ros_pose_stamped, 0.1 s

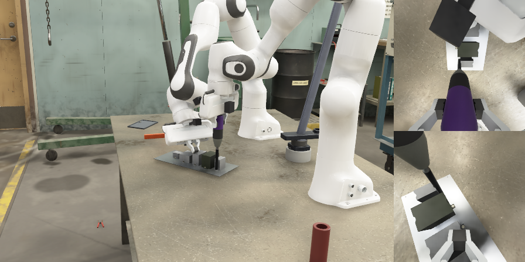R 428 0 828, -15 69 -71, 98 19 -2, 0. L 363 84 950, 1 -1 -100, -75 -66 0, 37. Camera 793 1524 1346, -23 -93 -27, -97 23 1
right_pose: {position: {x: 0.4281, y: 0.0004, z: 0.8275}, orientation: {x: -0.591, y: -0.710, z: -0.237, w: 0.302}}
right_gripper: {position: 0.0000}
left_pose: {position: {x: 0.3631, y: 0.0837, z: 0.9502}, orientation: {x: 0.910, y: -0.414, z: 0.005, w: 0.002}}
left_gripper: {position: 0.0368}

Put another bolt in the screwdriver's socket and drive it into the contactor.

right_pose: {position: {x: 0.4281, y: 0.0005, z: 0.8246}, orientation: {x: -0.591, y: -0.710, z: -0.237, w: 0.301}}
left_pose: {position: {x: 0.3623, y: 0.0845, z: 0.9467}, orientation: {x: 0.911, y: -0.413, z: 0.005, w: 0.000}}
left_gripper: {position: 0.0000}
